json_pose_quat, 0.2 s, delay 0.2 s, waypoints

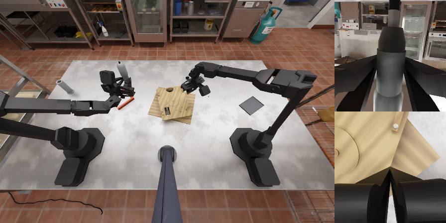R 373 -136 843, 2 12 -99, 55 -83 -9, 0. L 343 209 1000, 97 -21 -13, 21 98 -1, 29. Head 0 60. Camera -93 0 1412, 50 0 -87, 0 -100 0
{"right": {"position": [0.373, -0.136, 0.843], "rotation": [0.055, -0.957, -0.284, -0.025], "gripper": 0.000}, "left": {"position": [0.343, 0.209, 1.000], "rotation": [0.654, 0.077, 0.749, -0.071], "gripper": 0.029}, "head": [0.001, 1.046]}

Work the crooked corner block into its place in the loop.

{"right": {"position": [0.359, -0.156, 0.840], "rotation": [0.021, -0.987, -0.159, -0.007]}, "left": {"position": [0.343, 0.213, 0.999], "gripper": 0.019}, "head": [-0.003, 1.047]}
